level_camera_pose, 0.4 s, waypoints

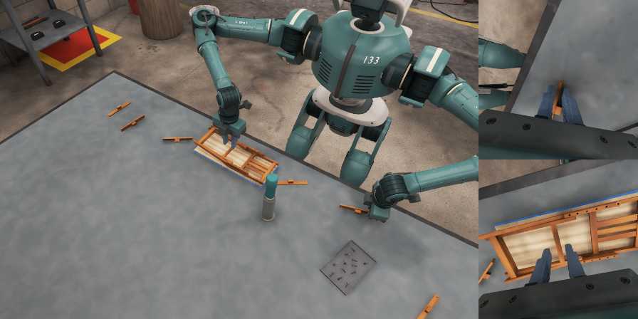R -34 875 823, 0 100 0, 83 0 -56, 26. L 430 921 564, 8 97 25, -28 26 -92, 16. Base. Camera 1704, 0 76 65, 100 0 0
R492719456500600500583500444026 L607730391508597525472526408016 B500500500

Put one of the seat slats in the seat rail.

R492716456500600500583500444026 L607732391
